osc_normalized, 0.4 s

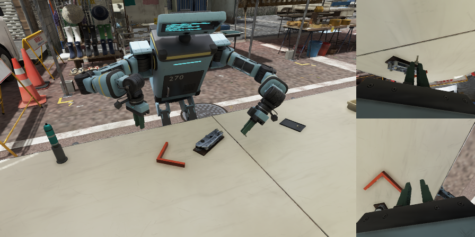R 447 -347 893, 0 -1 -100, -87 -49 1, 24. L 610 121 845, -1 -63 -78, 90 -34 26, 8. Base. Camera 1265 -419 1413, -81 26 -52, 32 95 -3

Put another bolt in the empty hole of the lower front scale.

[0.000, 0.000, 0.000, 0.000, 0.000, 0.000, 0.56, 0.077, -0.557, 0.036, -0.221, 0.275, 0.202, 1.00, 0.000, 0.000, 0.000]
